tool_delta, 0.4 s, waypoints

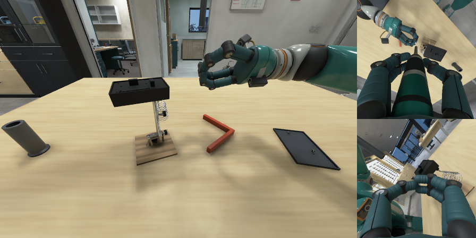R 42 59 261, -100 4 -9, -3 76 65, 0, tips 0 -5 129, 12 4 130, -12 4 130. L 40 -130 266, 1 100 -1, -82 0 -57, 23, tips 0 20 144, 12 -20 145, -12 -21 146. Base. Head 0 35. Camera 284, 0 58 82, 100 0 0

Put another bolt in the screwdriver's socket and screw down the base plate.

R500500500500500500500t500502499i500499500m500499499 L497500543500500461485t500475489i500518493m500521491 B500500500
